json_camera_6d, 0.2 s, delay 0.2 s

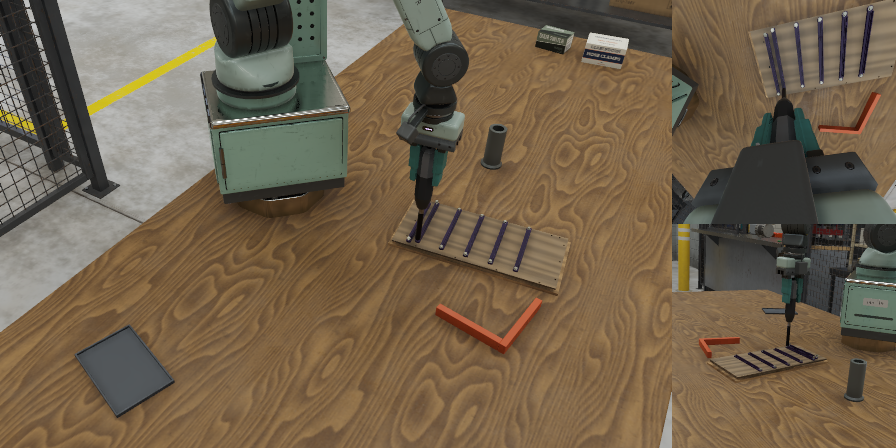R 158 -88 1091, 0 75 66, 91 27 -31, 30. Camera 809, 1 -76 -65
{"arm": {"position": [0.158, -0.088, 1.091], "rotation": [0.409, -0.603, 0.685, 0.912, 0.271, -0.306], "gripper": 0.030}}

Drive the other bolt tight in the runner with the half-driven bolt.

{"arm": {"position": [0.162, -0.086, 1.089], "rotation": [0.409, -0.610, 0.678, 0.912, 0.289, -0.291], "gripper": 0.000}}
